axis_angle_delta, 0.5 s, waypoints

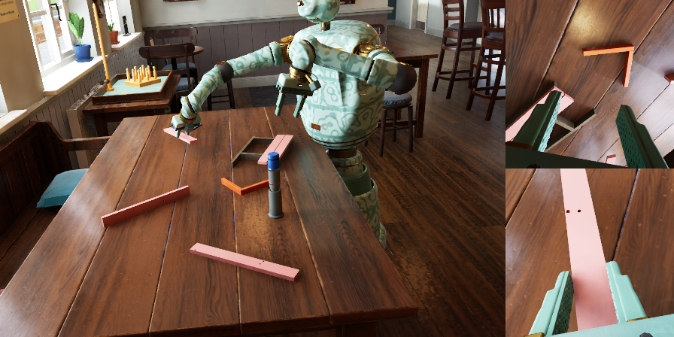R 605 -360 75, -3 -67 -74, -100 5 0, 34. L 496 250 270, 18 -28 -94, 94 -24 25, 56. Base. Camera 1360 1378 683, -49 -78 -39, -83 56 -6

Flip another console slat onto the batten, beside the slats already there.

right position: -3.3 6.4 8.8; rotation: 1.00 -0.03 0.06 22.4; gripper: 0.1
left position: -3.1 -12.0 0.4; rotation: -0.97 0.21 0.08 32.2; gripper: 6.2
base: 0.0 0.0 0.0
